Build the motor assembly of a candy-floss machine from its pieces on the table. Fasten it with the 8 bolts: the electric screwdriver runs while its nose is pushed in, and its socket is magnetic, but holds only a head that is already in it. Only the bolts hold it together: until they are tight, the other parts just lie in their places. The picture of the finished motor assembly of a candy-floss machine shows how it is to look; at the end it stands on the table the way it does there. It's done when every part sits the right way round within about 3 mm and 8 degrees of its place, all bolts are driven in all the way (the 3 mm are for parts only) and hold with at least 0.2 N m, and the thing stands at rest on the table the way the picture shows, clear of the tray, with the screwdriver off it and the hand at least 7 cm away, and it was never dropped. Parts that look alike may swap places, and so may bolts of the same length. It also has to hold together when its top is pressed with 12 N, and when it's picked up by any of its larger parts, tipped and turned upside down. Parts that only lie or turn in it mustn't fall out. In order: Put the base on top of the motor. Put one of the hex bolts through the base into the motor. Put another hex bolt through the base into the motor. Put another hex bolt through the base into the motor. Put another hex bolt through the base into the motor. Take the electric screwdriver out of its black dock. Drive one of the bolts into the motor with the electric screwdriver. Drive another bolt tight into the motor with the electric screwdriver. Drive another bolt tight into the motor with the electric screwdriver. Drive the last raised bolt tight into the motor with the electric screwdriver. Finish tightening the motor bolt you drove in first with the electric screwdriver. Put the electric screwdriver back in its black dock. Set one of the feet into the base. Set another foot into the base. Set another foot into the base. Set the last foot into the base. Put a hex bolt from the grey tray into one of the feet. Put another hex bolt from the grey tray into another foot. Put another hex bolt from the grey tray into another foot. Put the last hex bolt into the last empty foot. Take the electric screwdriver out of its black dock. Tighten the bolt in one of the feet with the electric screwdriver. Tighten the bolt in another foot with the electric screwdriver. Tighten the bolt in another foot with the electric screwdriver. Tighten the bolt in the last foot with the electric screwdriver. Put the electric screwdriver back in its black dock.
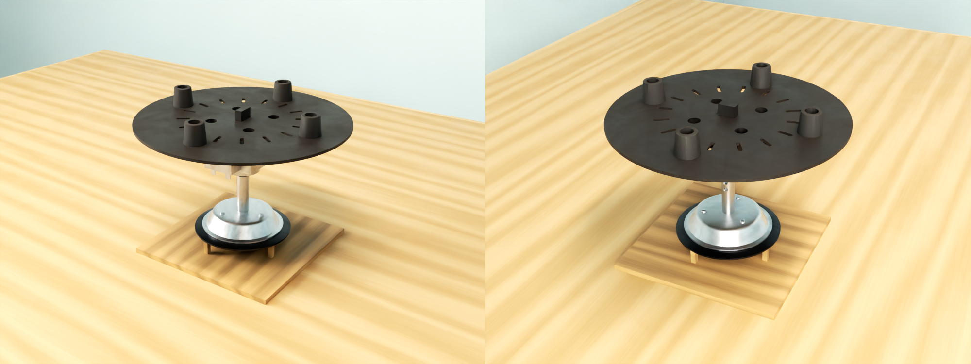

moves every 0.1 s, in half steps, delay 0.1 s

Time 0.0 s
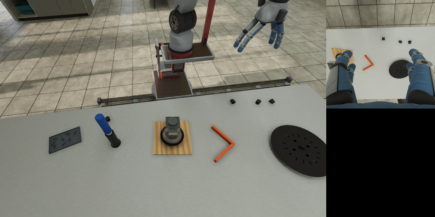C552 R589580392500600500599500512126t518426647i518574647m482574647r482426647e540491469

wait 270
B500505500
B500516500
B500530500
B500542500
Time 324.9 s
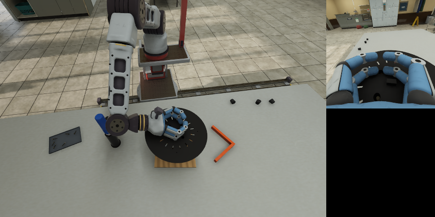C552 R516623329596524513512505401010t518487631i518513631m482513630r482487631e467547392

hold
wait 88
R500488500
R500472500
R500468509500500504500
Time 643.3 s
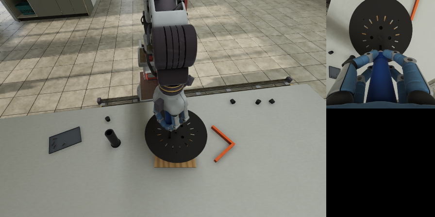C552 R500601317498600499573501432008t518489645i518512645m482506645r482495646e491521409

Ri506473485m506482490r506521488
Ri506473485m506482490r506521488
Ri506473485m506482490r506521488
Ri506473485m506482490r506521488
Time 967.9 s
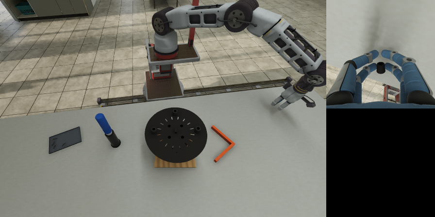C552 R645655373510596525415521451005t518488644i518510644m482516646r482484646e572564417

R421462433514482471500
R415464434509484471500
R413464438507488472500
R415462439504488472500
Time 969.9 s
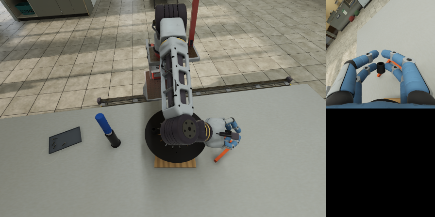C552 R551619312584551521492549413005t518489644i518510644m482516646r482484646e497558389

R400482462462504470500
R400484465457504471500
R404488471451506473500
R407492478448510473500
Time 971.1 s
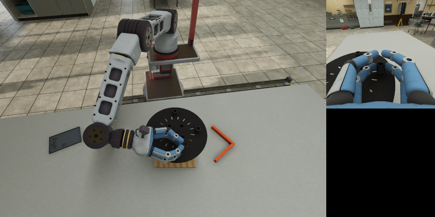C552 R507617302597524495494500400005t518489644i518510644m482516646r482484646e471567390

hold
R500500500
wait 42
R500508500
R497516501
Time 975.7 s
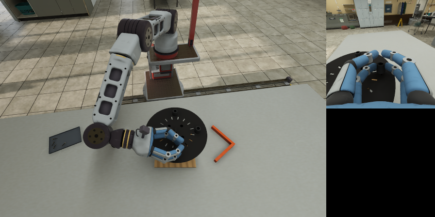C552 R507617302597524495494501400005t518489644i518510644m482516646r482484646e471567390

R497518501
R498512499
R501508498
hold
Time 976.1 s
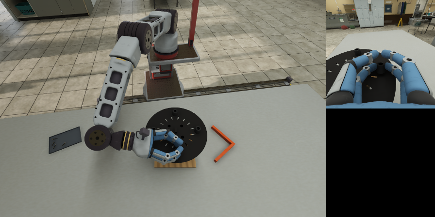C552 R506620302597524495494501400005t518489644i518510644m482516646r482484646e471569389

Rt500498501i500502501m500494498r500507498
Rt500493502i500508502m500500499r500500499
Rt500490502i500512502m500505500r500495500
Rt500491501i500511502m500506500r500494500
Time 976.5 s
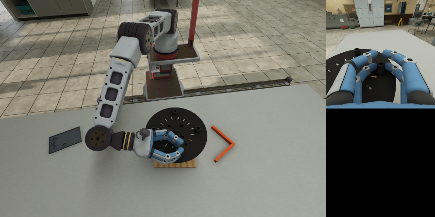C552 R507620302597524495494501400018t518482646i518516646m482518646r482482646e471569389

Rm500506500r500494500
Rm500503500r500497500
hold
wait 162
R500490500
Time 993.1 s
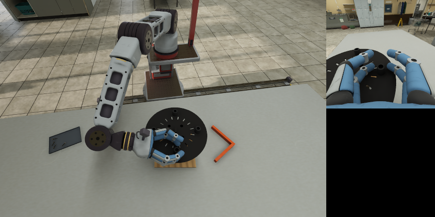C552 R507620302597524495494501400030t518477646i518522647m482523646r482477646e471569389

R500476500
R500468500
R499470497
R499478497
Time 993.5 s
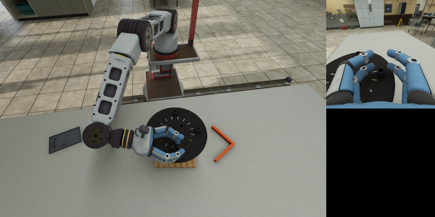C552 R506615302597524495494501400030t518477646i518522647m482523646r482477646e471566390

R500492500
hold
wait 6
Rt500494502i500507502m500506502r500494502
Rt500479505i500522504m500522505r500478505
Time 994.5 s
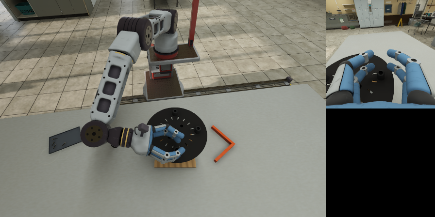C552 R506614302597524495494501400030t518477647i518523647m482523646r482477646e471566390

Rt500464503i500539502m500539503r500461503
Rt500458498i500543498m500542498r500458498
Rt500472496m500530495r500470495
Rt500483496i500516496
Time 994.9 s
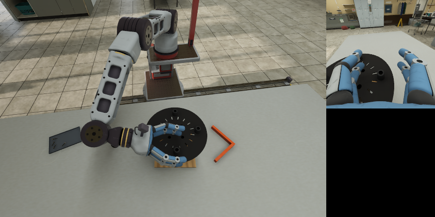C552 R506614302597524495494501400114t518435649i518565650m482564649r482436649e471566390

Rm500506498r500494498
Ri500502499
Rt500501500
hold
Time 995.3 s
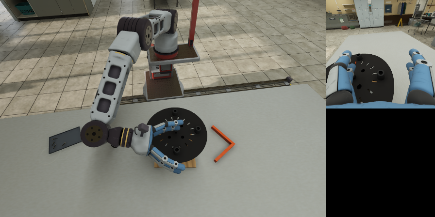C552 R506614302597524495494501400126t518424646i518574647m482574646r482426646e471566390

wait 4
R500498500t500501500i500498500m500498500r500502500
R500492500t500505500i500495500m500494500r500506500
R500484500t500508500i500492500m500491500r500509500
R500482500t500510500i500490500m500490500r500510500
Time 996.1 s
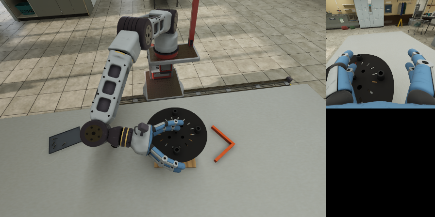C552 R506612302597524495494501400121t518432647i518568647m482568647r482432647e471565391

R500484500t500509500i500490500m500490500r500510500
Rt500507500i500490500m500490500r500510500
Rt500506500i500490500m500489500r500511500
R500500500t500506500i500489500m500489500r500511500
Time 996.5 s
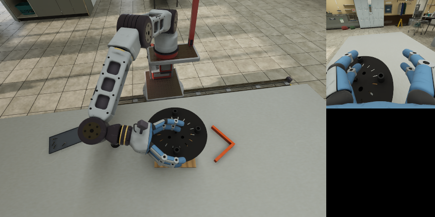C552 R506610302597524495494501400098t518442647i518556647m482555647r482445647e471563391

Rt500506500i500489500m500489500r500511500
Rt500507499i500489496m500489495r500511495
Rt500508499i500489491m500489490r500511490
Rt500508499i500489488m500489487r500511487
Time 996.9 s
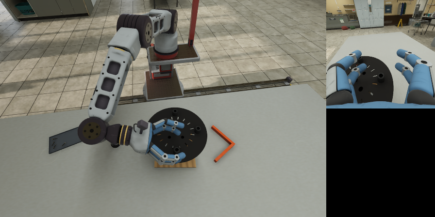C552 R506610302597524495494501400074t518451646i518541643m482540642r482460642e471563391

Rt500509495i500490488m500490489r500510489
Rt500509492i500490492m500490493r500510493 B500496500
Rt500509489i500490496m500490497r500510497 B500485500
Rt500509489i500491499m500491499r500509499 B500470500
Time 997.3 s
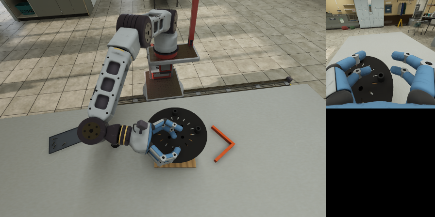C552 R504610302597524495494501400049t518463638i518528631m482527631r482473631e469563391

Rt500509492i500490499m500490499r500510499 B500459500
Rt500508496i500489500m500489500r500511500 B500458500
Rt500507499i500495500m500495500r500505500 B500468500
R503500499t500506500i500495500m500495500r500505500 B500485500
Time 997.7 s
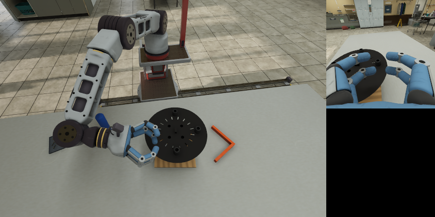C552 R487610300597524495494501400027t518474631i518517631m482516631r482484631e452563389

Rt500506500i500496500
Rt500508500
Rt500506500i500498500
Rt500505500
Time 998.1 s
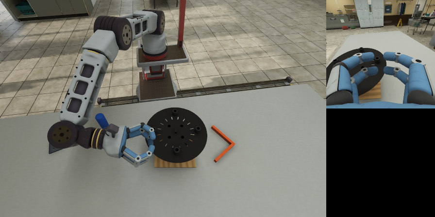C552 R487610300597524495494501400015t518483631i518513631m482513630r482487630e452563389

Rt500500499
Rt500502499i500496498m500496498r500504498
Rt500503498i500495497m500494497r500506497
Rt500503499m500495498r500505498
Rt500502501i500503501m500503502r500497502
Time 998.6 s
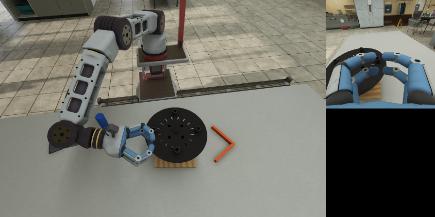C552 R487610300597524495494501400008t518486629i518509629m482509628r482491628e452563389

hold
Rm500504502r500496502
hold
hold
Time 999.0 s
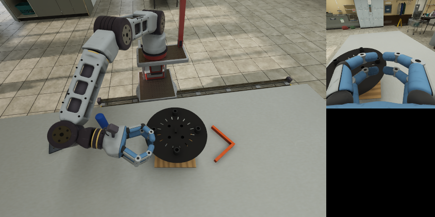C552 R487610300597524495494501400010t518487631i518513630m482513631r482487631e452563389

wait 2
R500496500499500502500
R496482503495500509500
R493466505491498516500
R482456508487498520500
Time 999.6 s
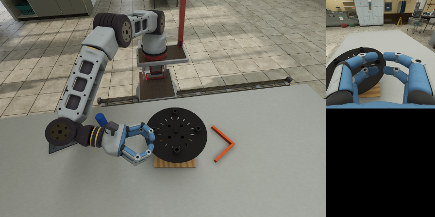C552 R486606300595530494495497400010t518487631i518513630m482513631r482487631e452559390

R466456511484496525500
R445456520482494531500
R429466524481492533500
R414478530482492531500
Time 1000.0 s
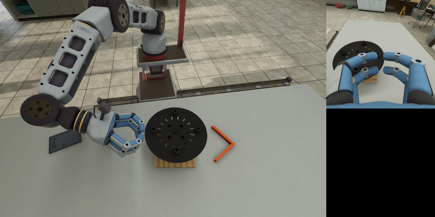C552 R475598304587548492501483402010t518487631i518513630m482513631r482487631e450547396

R407492530484490532500
R404500533485488531500
R404512533487488527500
R399518533488488525500
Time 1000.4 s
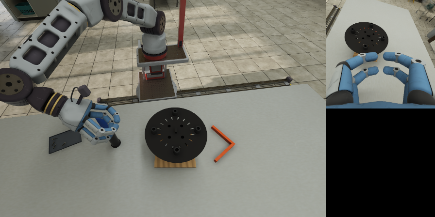C552 R454598311575565492514473405010t518487631i518513630m482513631r482487631e444542401

R399522533490486526500
R399526533491486525500
R402530532492486523500
R404534531492486523500
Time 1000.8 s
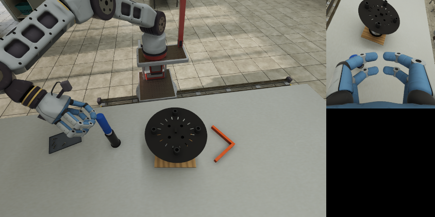C552 R431604318563577494528469409010t518487631i518513630m482513631r482487631e436543404

R408534529492484523500
R411540528493484524500
R411550528494484522500
R413552529494484522500
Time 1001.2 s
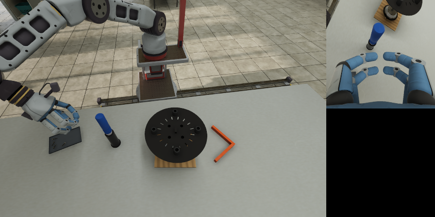C552 R411613324550586496544470415010t518487631i518513630m482513631r482487631e430547406

R414554530494482522500
R418558527496482523500
R418566523496480523500
R426574522498478524500
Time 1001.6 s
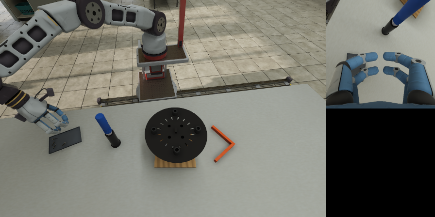C552 R392627330536593499560475424010t518487631i518513630m482513631r482487631e424552407

R431580521498478524500
R439584519498478524500
R450590516500476525500
R464590512501476523500
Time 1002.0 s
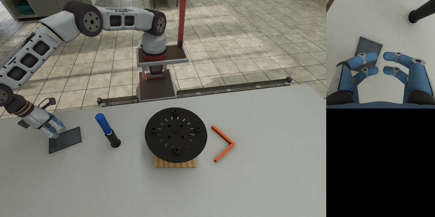C552 R378645334520598502576486436010t518487631i518513630m482513631r482487631e421559406

R475582507501478519500
R488568505502482517500
R496550500502486513500
R500526500501492507500
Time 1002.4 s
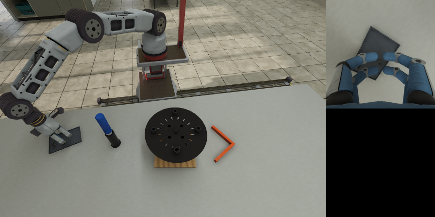C552 R374660335507600505585497447010t518487631i518513630m482513631r482487631e421563403

R500510500
hold
hold
hold
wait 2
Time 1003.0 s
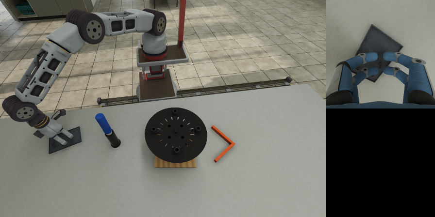C552 R374661335506600505586497448010t518487631i518513630m482513631r482487631e421563403

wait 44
R500502500
R497512501
R496524503
R496528503
R497524501
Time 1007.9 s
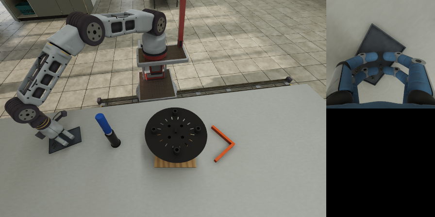C552 R374665336506600505586497448010t518487631i518513630m482513631r482487631e421566403

R498520499
R500516500
R500508500
hold
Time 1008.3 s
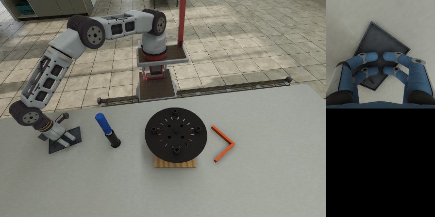C552 R374669336506600505586498448010t518487631i518513630m482513631r482487630e420568403

hold
hold
hold
hold
hold
Rr500499501
hold
hold
hold
hold
hold
hold
hold
hold
hold
hold
Rr500498501
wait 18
R500500500
R500498500
R503498499
R504500497500502500500r500500501
R502502497r500501500
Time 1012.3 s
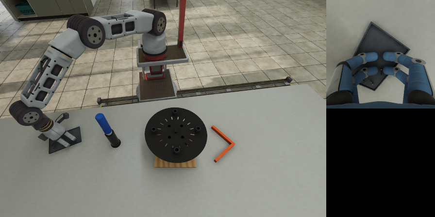C552 R374668336506600505585498448010t518487631i518513630m482513631r482486631e421567402

R501504498
Rr500501499
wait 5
Rm500501501r500500501
hold
hold
hold
Rm500501501
hold
hold
Rm500502501
hold
hold
hold
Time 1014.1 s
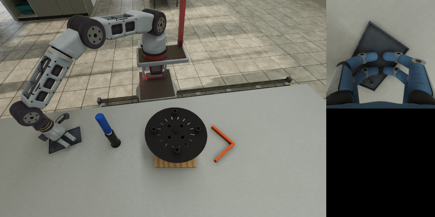C552 R374669335506600505585497448010t518487631i518513630m482513631r482487631e421568402

Rr500499501
hold
hold
hold
hold
hold
hold
hold
Rr500498501
hold
hold
hold
Rm500502501
hold
hold
hold
hold
hold
hold
hold
hold
Rm500503501
hold
hold
Rm500502501
hold
hold
hold
hold
hold
Rm500501501
hold
hold
hold
hold
hold
hold
hold
Rm500501501
hold
hold
hold
hold
hold
hold
hold
hold
hold
Rm500500501
hold
hold
hold
Rr500499500
hold
hold
Rr500500501
Rr500501500
hold
Rm500501500
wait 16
Rm500500501
hold
hold
hold
Rm500501501
Rr500500501
hold
hold
hold
hold
hold
hold
hold
hold
hold
hold
hold
Rm500501500
Rr500499500
hold
hold
hold
hold
Rm500501501
hold
hold
hold
hold
hold
hold
hold
Rr500499501
hold
hold
hold
hold
hold
hold
hold
hold
Rm500501501
Rm500501502
hold
hold
hold
hold
hold
hold
Rm500501501
hold
Rm500502500
Rm500499500r500501500
Rm500499499
Rt500503499i500496499m500495498r500504498
Rr500504498
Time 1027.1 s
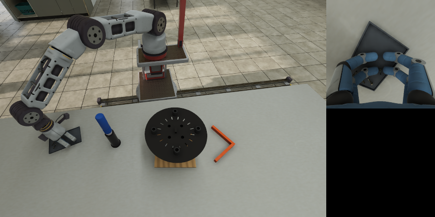C552 R374669335506600505585497448010t518487631i518513630m482512630r482488630e421568402

Ri500496498m500496498r500504498
Rt500502499m500497499r500503499
Ri500499500
Ri500499500
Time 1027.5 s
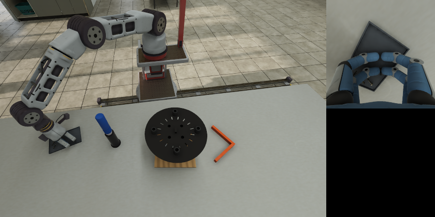C552 R374669335506600505585497448002t518491629i518509628m482509629r482491629e421568402

hold
hold
hold
hold
